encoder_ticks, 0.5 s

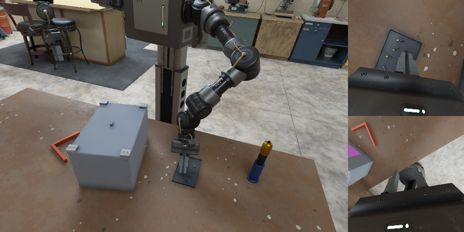R joints 109 58 -109 119 -69 7 -17, 470 -332 286, 11 21 -97, -19 -96 -23, 39. L joints 64 53 -105 88 -33 -38 137, 555 453 18, 46 20 -87, 40 -92 0, 6. Torso joints 804. Base. Camera 1058 660 678, -72 -38 -58, -50 87 5
3283,2714,806,3405,1263,2133,1855,39,2777,2653,850,3053,1676,1617,3605,6,804,0,0,2048

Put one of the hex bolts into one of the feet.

3283,2714,806,3405,1263,2133,1855,39,2823,2672,855,3114,1610,1587,3568,0,804,0,0,2048
